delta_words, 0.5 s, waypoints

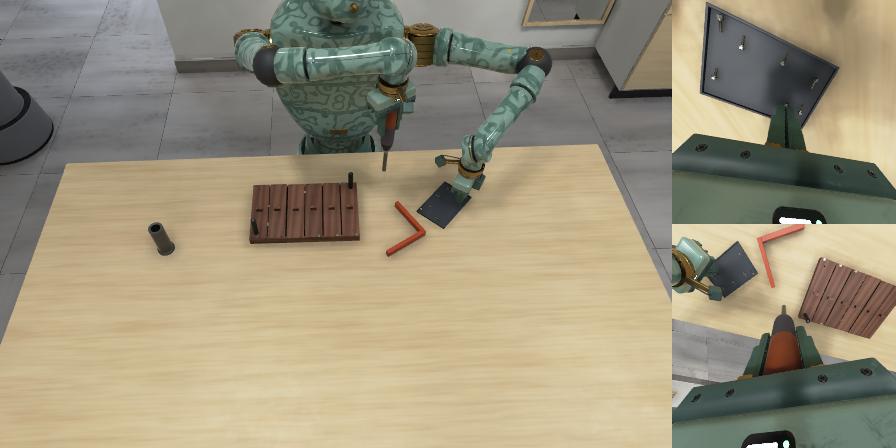R 120 890 924, 0 100 0, -85 0 -52, 34. L 351 1167 913, -2 100 0, 52 1 86, 2. Base. Camera 1190, -1 82 58, 100 1 0

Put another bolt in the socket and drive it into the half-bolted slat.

R up 1 close 34 L left 65 up 30 away 2 tipaway 5 ccw 9 tipleft 29 close 1 B500500500
